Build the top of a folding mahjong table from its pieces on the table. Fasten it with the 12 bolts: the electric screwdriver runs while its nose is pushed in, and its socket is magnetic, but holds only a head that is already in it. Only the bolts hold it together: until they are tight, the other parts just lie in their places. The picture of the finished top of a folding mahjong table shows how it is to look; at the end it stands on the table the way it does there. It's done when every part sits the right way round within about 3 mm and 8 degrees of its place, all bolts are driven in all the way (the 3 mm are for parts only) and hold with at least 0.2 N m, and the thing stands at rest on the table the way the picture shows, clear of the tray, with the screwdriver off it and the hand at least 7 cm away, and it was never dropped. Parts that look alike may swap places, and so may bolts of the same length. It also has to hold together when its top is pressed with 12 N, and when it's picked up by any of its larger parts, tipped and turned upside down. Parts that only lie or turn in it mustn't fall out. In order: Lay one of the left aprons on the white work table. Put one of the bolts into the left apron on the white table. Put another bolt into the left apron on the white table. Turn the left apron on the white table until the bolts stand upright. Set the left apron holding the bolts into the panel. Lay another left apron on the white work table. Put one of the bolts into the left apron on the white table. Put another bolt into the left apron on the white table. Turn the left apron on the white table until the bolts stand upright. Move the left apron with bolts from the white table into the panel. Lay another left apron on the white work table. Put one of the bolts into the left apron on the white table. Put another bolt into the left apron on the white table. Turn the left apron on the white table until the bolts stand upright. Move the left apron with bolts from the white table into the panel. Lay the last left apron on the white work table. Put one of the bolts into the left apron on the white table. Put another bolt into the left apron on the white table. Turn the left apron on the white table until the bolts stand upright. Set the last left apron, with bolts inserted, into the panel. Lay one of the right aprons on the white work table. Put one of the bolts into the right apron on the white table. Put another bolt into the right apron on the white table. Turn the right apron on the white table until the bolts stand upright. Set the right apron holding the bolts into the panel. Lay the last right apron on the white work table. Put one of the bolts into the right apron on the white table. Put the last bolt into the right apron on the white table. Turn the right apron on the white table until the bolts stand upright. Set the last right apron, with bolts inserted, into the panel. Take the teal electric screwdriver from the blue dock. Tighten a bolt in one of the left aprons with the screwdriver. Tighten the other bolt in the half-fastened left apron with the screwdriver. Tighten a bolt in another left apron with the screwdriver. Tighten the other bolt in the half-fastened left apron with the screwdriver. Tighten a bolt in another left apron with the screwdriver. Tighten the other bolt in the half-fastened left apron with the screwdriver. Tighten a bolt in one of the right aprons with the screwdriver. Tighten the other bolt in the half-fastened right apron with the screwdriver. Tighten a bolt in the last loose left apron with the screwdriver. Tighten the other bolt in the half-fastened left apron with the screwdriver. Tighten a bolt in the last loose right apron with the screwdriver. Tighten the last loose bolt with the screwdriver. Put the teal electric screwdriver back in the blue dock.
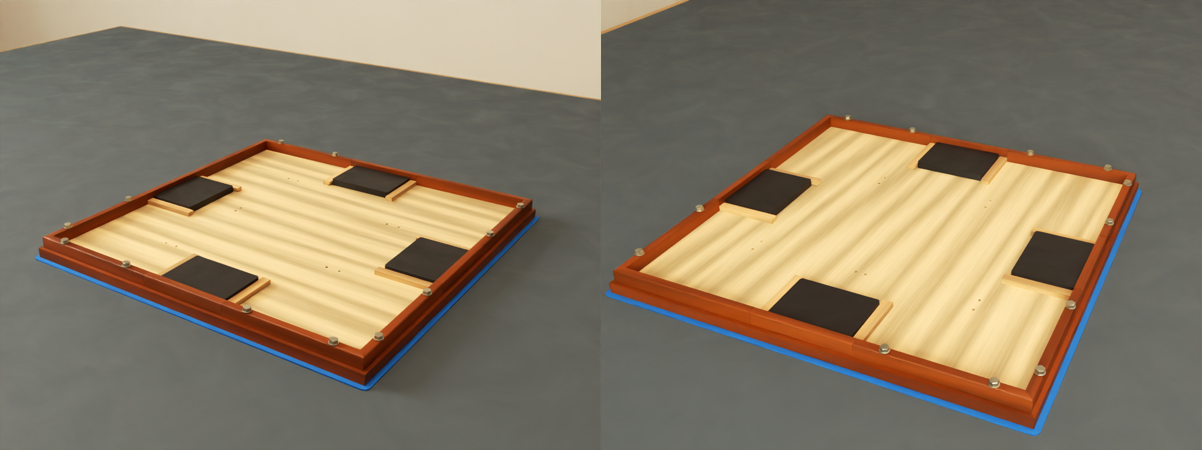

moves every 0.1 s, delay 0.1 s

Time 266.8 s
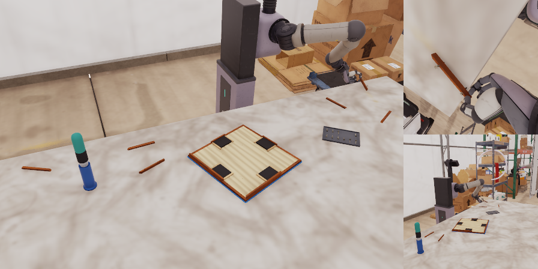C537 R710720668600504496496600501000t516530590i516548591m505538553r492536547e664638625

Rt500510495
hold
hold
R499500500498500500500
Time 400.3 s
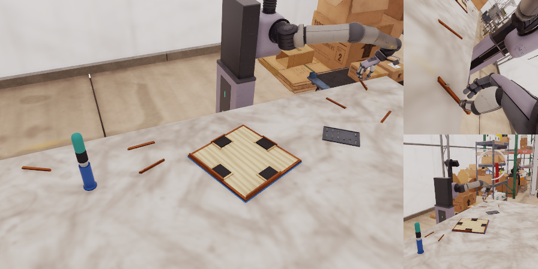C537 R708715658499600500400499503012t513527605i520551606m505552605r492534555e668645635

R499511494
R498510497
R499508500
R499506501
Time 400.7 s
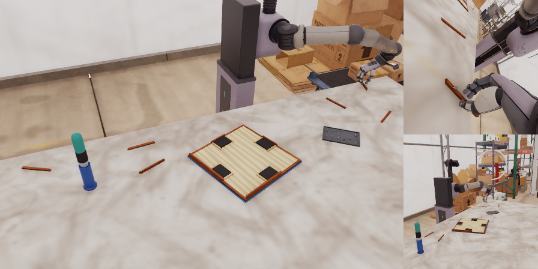C537 R708718656499600500400499503012t513527605i520551606m505552605r492534555e668646634

R499505501
hold
hold
hold
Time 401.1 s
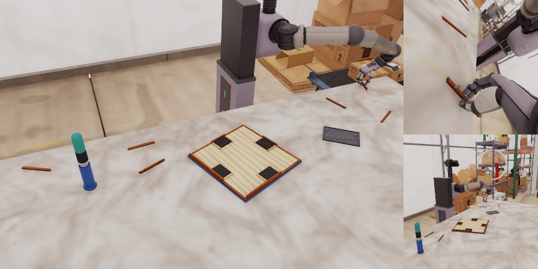C537 R708720657499600500400499503012t513527605i520551605m505552605r492534555e669647635

hold
Ri499501500
hold
Ri500502500
Rt500507499i500496500m500496500
R499499501
Ri500495500m500496500
R500499500i500494500m500495500
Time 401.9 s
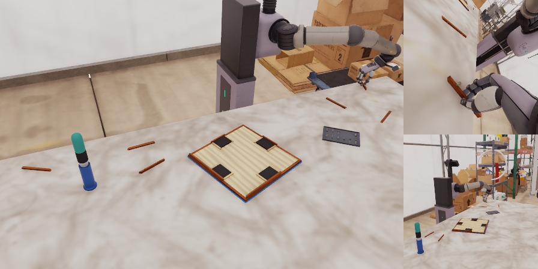C537 R708720657499600500400499503005t513532604i520549606m506549605r492534555e669647635

Ri500498499m500499499
Rt500506498i499497498m500498499r500500499
R499498500t500508497r500500497
R499496501t501508497i499497499m499497499
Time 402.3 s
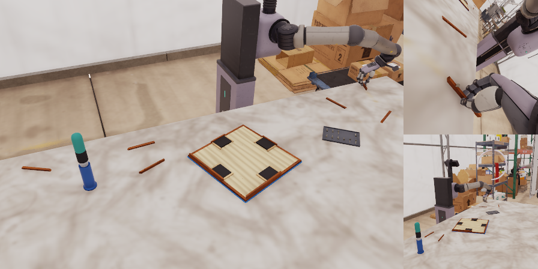C537 R708720656499600500400499503003t513533604i520548605m506548605r492534554e669647634

R499493500t501507498
R499491500r500500498
R499491500i499496499r500500498
R499492501r500500498
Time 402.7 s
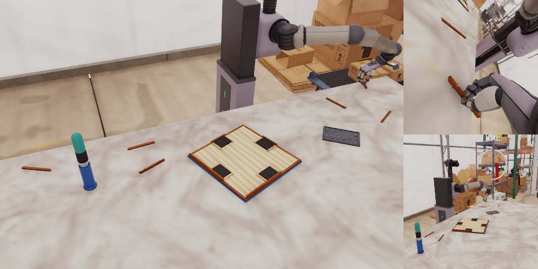C537 R708717656500600500400500503003t513533604i520548606m505548605r492534551e668646634

Rr500501498
R499497501
hold
Rr500501499
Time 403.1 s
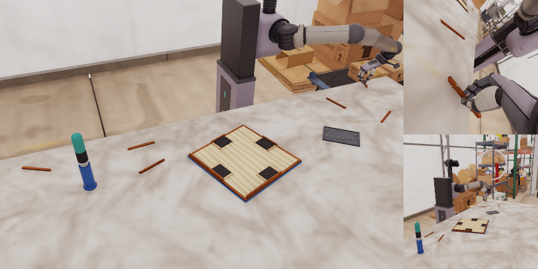C537 R708716656499600500400499503003t513533604i519548606m505548605r492535549e668645634

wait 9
Rt500507498
hold
hold
hold
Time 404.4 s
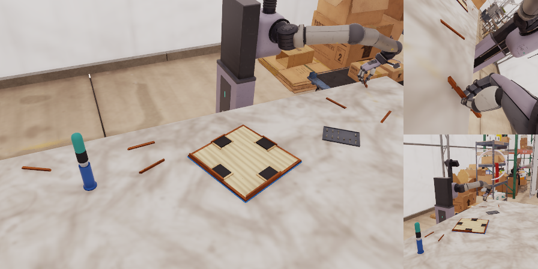C537 R708716656499600500400499503002t512533604i519548606m505548605r492535548e668645634

hold
hold
Rm500496498
hold
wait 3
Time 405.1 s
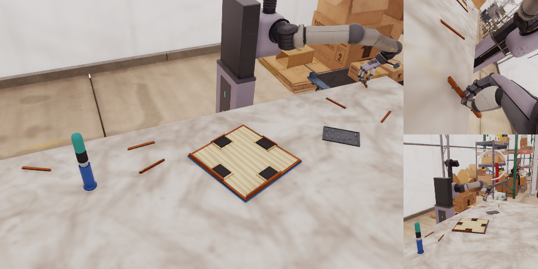C537 R708716656499600500400499503002t512533604i519548606m505547605r492535548e668645634

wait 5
Rt501507498
hold
hold
Rm500497499
hold
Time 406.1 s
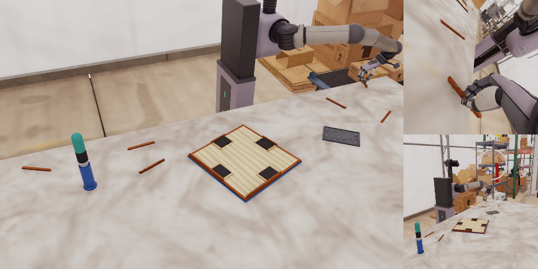C537 R708716656499600500400499503002t513533605i519548606m505547605r492535548e668645634

hold
hold
hold
hold
hold
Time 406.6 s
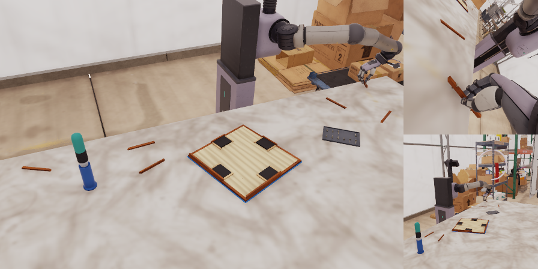C537 R708716656500600500400499503002t513533605i519548606m505548605r492535548e668645634

hold
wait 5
Rm500496498
hold
hold
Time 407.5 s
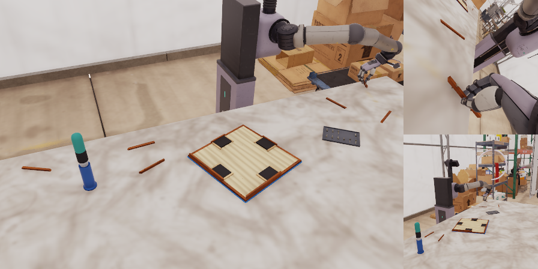C537 R708716656499600500400499503002t513533605i519548606m505548605r492535548e668645634

hold
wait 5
Ri500497499
hold
hold
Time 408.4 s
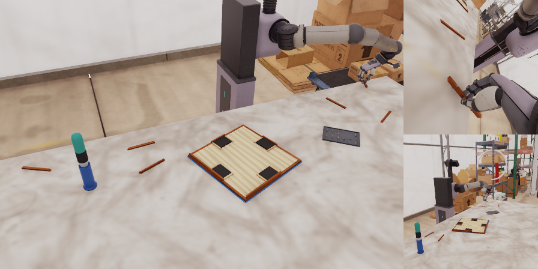C537 R708716656499600500400499503002t513533605i520548606m505547605r492535548e668645634

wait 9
Rt501508497
hold
hold
Rt501507498i499496499
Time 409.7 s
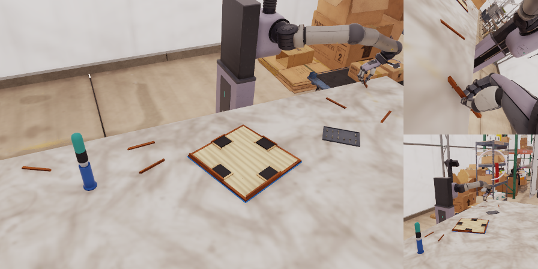C537 R708716656500600500400499503002t513533604i520548606m505547605r492535548e668645634

hold
hold
hold
hold
hold
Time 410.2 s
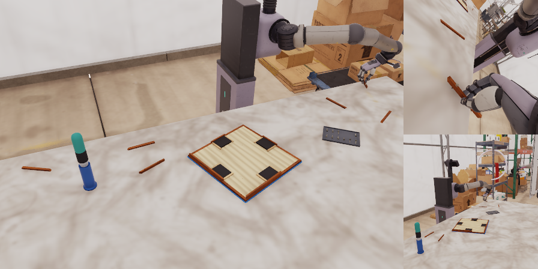C537 R708716656499600500400499503002t513533605i520548606m505547605r492535548e668645634

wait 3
Rm500497499
hold
Rt501508497
hold
hold
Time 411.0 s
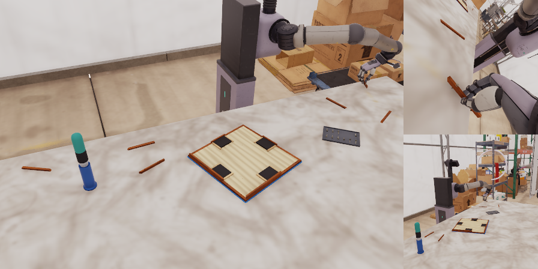C537 R708716656499600500400499503002t513533604i520548606m506548605r492535548e668645634

R499497500m499496498
R499490500
R499479500e498493494
R499464500t501507498
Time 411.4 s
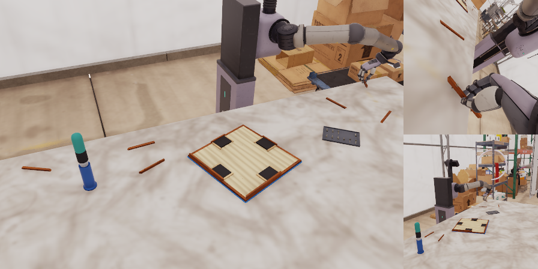C537 R708715656499600500400499503002t513533604i520548606m505547605r492535548e668645634

R500456499500503500500
R501460495500510500500m500497499
R502472491500517500500
R503485486500524500500
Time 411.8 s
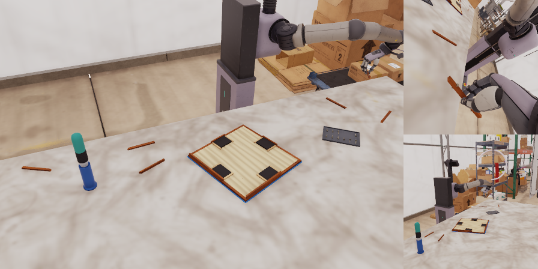C537 R709701655500600500400500509002t513533604i520548606m505548605r492535548e666639631

R504494484500529500500
R505498483500531500500
R505499483500532500500
R505499482500532500500
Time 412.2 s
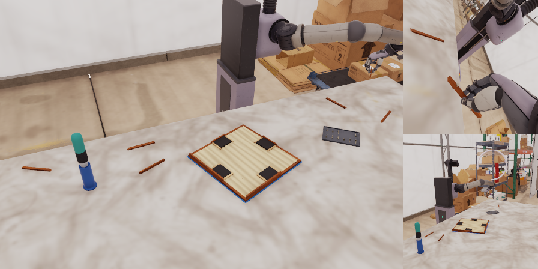C537 R711699649499600500411499546002t513533604i520548606m505548605r492535548e664639623

R505499482500532500500
R505499482500531500500
R504500483500531500500
R504500483500531500500
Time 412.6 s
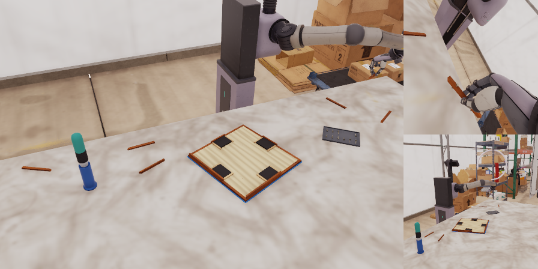C537 R713699643499600500432499573002t513533604i520548606m505548605r492535548e661639617

R504499483500531500500
R504499482500531500500
R505499482500532500500
R505499482500532500500
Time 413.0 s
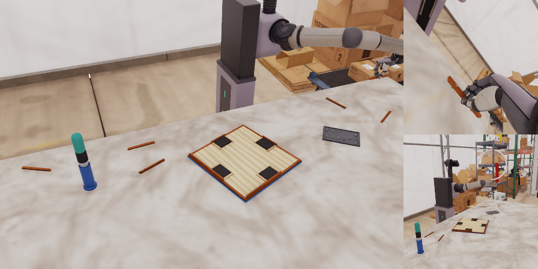C537 R715699636499600500468499595002t513533604i520548606m505548605r492535548e654639606

R505498483500532499500
R505498483500531499500e478507475
R505499483500531500500
R505499483500531500500
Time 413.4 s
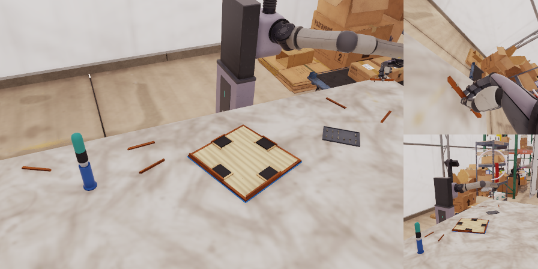C537 R718699630499600501505499600002t513533604i520548606m505548605r492535548e647641598

R505499483500531500500
R505499483500532500500
R504499483500532500500
R504499483500531500500
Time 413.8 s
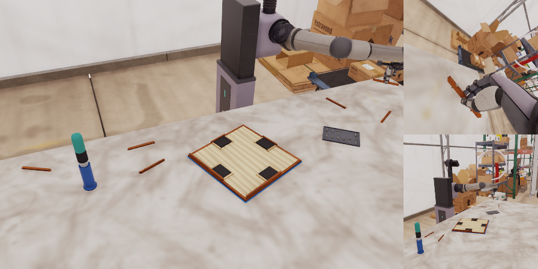C537 R719699624498600501538500593002t513533604i520548606m505548605r492535548e642643592

R505499484500529500500
R505499487500525499500
R504499489500521499500
R502499493500515500500
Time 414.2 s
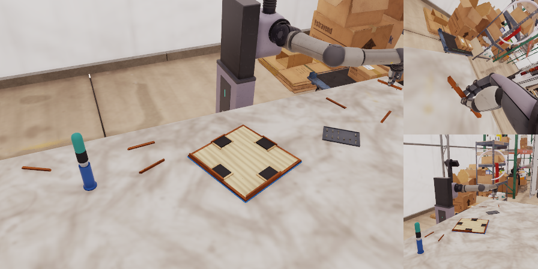C537 R721699619499600501566500575002t513533604i520548606m505548605r492535548e635649587

R501499496500510500500
R500499498
hold
hold
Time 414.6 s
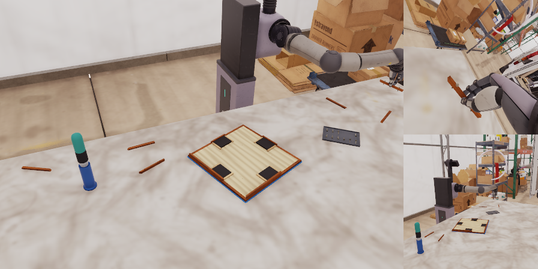C537 R722699617499600502575499567002t513533604i520548606m505548605r492535548e633656586

hold
hold
hold
B497500500
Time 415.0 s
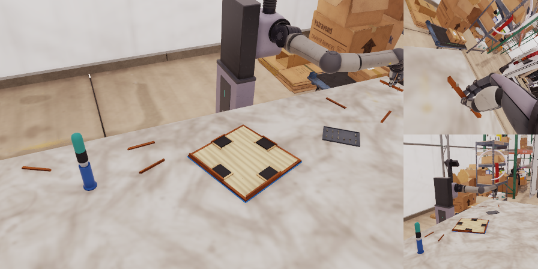C537 R722699617499600502575499567002t513533604i520548606m505548605r492535548e633656586

B492500500
B485500500
B478500500
B471500500
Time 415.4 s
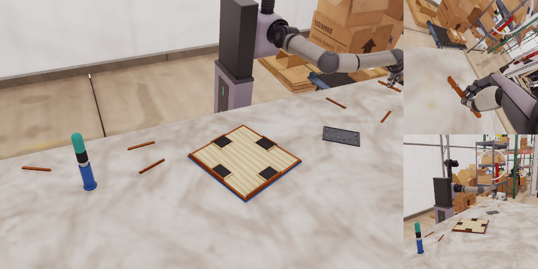C537 R717699615499600502574500567002t513533604i520548606m505548605r492535548e628656584

Rt500507497m500496498 B465500500
B459501500
B454501499
B449501499
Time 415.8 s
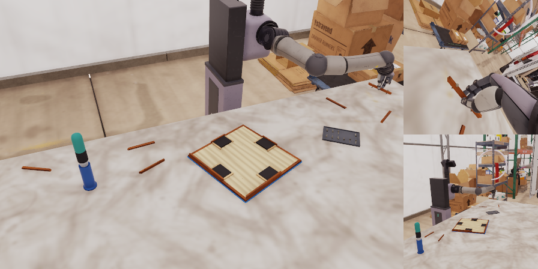C537 R704699610499600502574500567002t513533604i520548606m506547605r492535548e617656579

B444500500
B440500500
B436500500
B432501499
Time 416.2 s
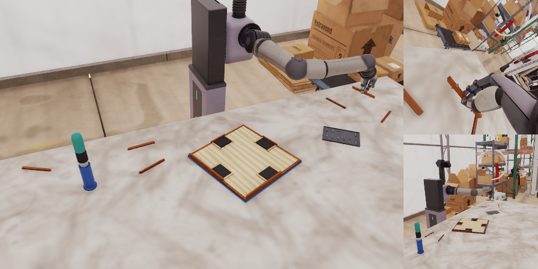C537 R678699599499600502575500567002t513533604i520548606m506547605r492535548e589656568

Rt501507498 B429501499
B427500499
B426500500
B425501500
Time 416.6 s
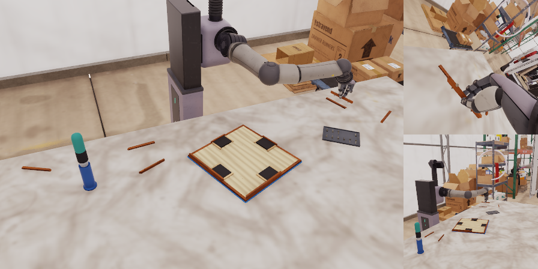C537 R653699589499600502575500566002t513533604i520547606m506547605r492535548e567656560

B425501500
B424500499
B425500499
B427501500
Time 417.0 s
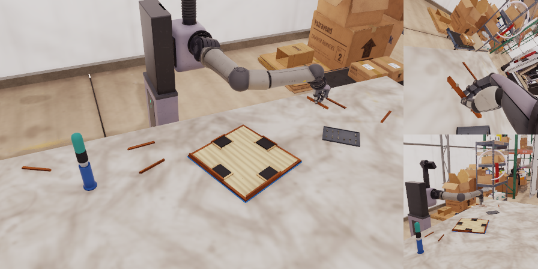C537 R623699577499600502575500566002t513533604i520547606m506547605r492535548e538656548

B429501500
B431501500
B434500499
B438500499
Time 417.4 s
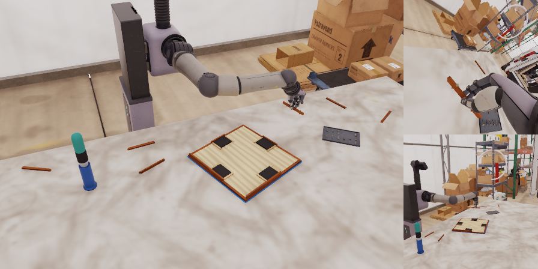C537 R592699565499600502575499566002t513533604i520547606m506547605r492535548e503656534

B443500500
B447501500
B452501500
B457500500
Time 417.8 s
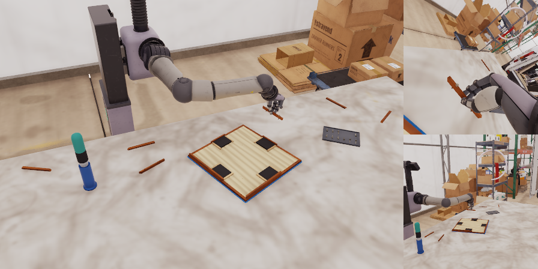C537 R573699557499600502575499566002t513533604i520547606m506547605r492535548e486656528

B463500500
B469500499
B476500499
B483500500
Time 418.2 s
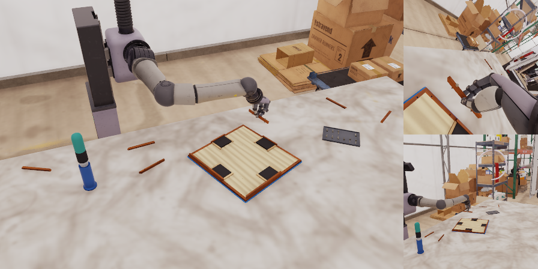C537 R558699551499600502575499566002t513533604i520547606m506547605r492535548e469656521

B489500500
hold
hold
hold
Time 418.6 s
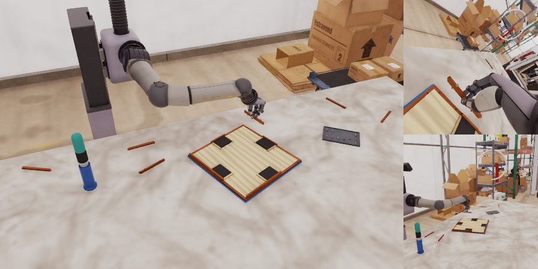C537 R555699550499600502575499566002t513533604i520547606m506547605r492535548e466656520

hold
hold
hold
hold
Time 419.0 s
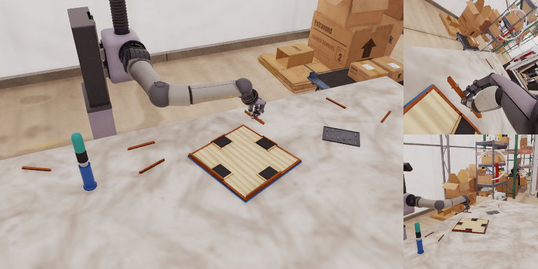C537 R556699550499600502575499566002t513533604i520547606m506547605r492535548e467656520

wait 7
R499501501
R498505502
R496511503
R494519504e495512498
R493523505
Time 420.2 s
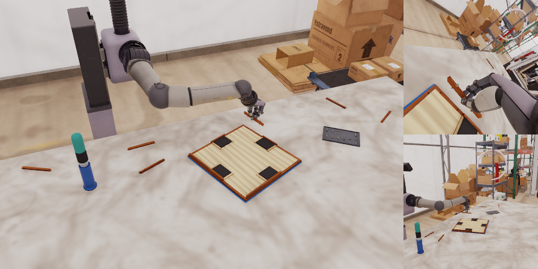C537 R555702551499600502575499566002t513533604i520548606m506547605r492535548e466658520

R493522504
R495517503
R498512501e499498500
R499507501499499500500m499497499
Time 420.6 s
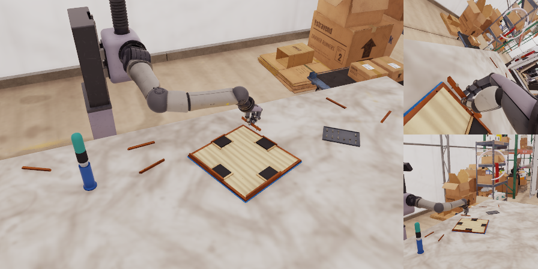C537 R553709552499600502575499566002t513533604i520548606m506547605r492535548e464661519

hold
hold
hold
hold
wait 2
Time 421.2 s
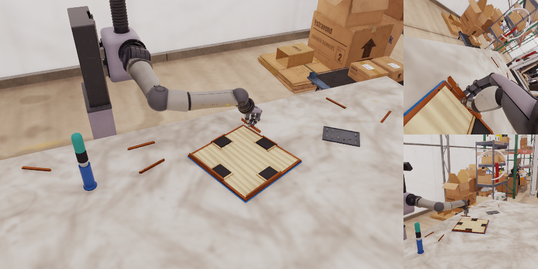C537 R553710552499600501575500567002t513533604i520548606m505547605r492535548e465660519

hold
hold
Rt500506498
hold
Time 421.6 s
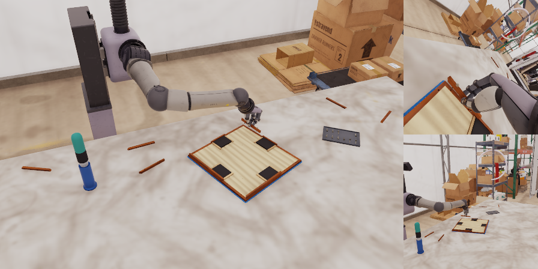C537 R553710552499600501575500567002t513533604i520548606m505547605r492535548e465660519

hold
hold
hold
hold
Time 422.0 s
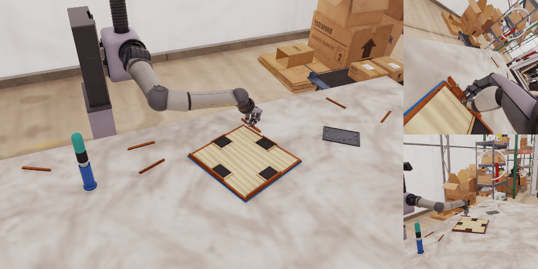C537 R553710552499600501575500567002t513533604i520547606m505547605r492535548e465660519

hold
hold
hold
hold
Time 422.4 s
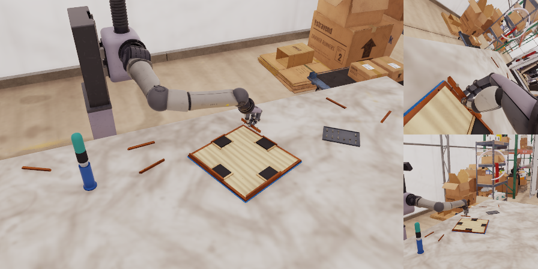C537 R553710552499600501575500567002t513533604i520547606m505547605r492535548e465660519

hold
hold
Rm500497498
hold
hold
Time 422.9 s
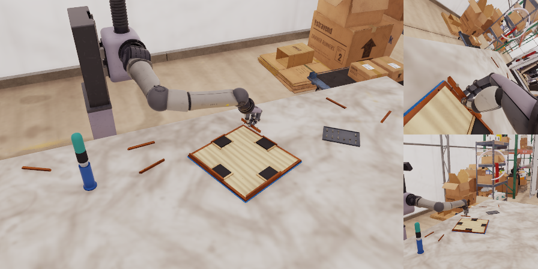C537 R553710552499600501575500567002t513533604i520547606m505547605r492535548e465660519

hold
hold
R500500501
R501501501m500497499
R502501501501500500500
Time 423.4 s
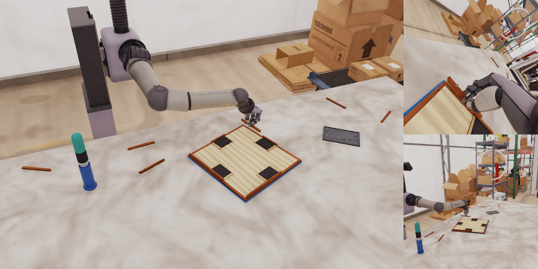C537 R553710552499600501575500567002t513533604i520547606m505547605r492535548e465659519

hold
R501500501
R501501502
R501501502500500501500e506486503
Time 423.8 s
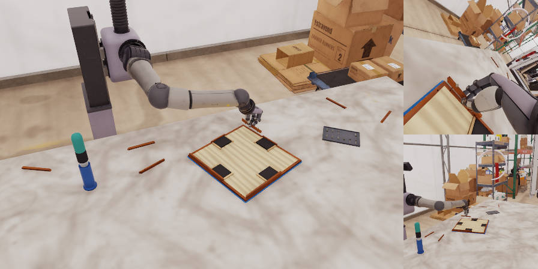C537 R554711552499600502575499567002t513533604i520547606m505547605r492535548e466657520

R502501502e506487503
R502501502501499501500
hold
R501501502
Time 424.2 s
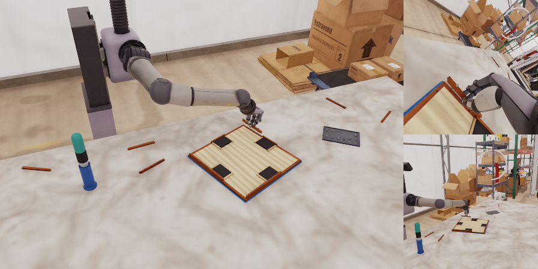C537 R555712552498600502574500567002t513533604i520547606m505547605r492535548e468653521

R501501502
R502501502
R502501501
R501501501500500501500
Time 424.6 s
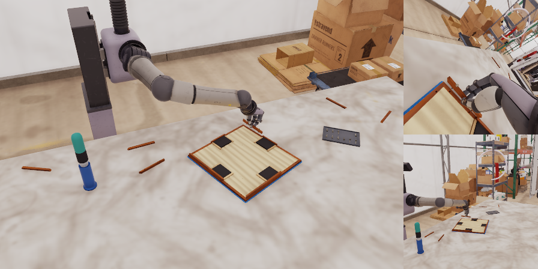C537 R555712553498600503574500567002t513533604i520547606m505547605r492535548e469650522

R501501501
hold
R500501502501499500500
R499503501
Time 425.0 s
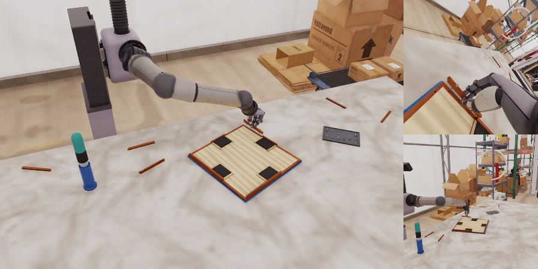C537 R556713553497600503574500567002t513533604i520547606m505547605r492535548e471648523

R499504501
R500504500
R500503500
R501502500
